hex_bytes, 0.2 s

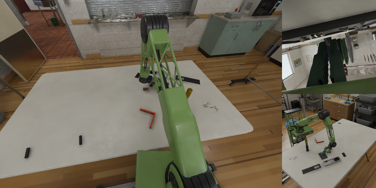R 246 723 749, 90 44 -7, 7 0 100, 6. Base. Head 2 48. Camera 746, 0 74 67, 100 0 0

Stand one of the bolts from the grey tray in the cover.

7489168A781A9CE7E7FF7800800800800800
